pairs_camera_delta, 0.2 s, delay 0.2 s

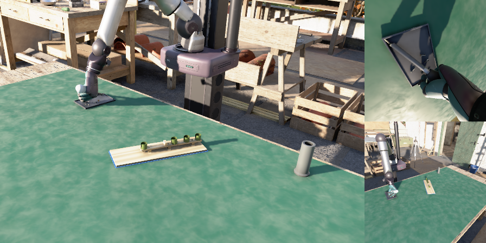R -442 -95 1433, -85 49 19, 49 87 -7, 0, tips 35 65 102, 20 38 69, 5 36 68, -9 32 64, -22 30 62. Base. Camera 604, 5 -89 -44

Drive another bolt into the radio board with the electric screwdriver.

position x=-6 y=-14 z=+5 rotation rx=+6.6 ry=+0.8 rz=+18.1 thumb thumb_x=-2 thumb_y=+4 thumb_z=-2 index index_x=+1 index_y=+8 index_z=-14 middle middle_x=+0 middle_y=+8 middle_z=-13 ring ring_x=-1 ring_y=+11 ring_z=-9 little little_x=+0 little_y=+9 little_z=-13 | base forward=+0 left=+0 turn_left=+0.0
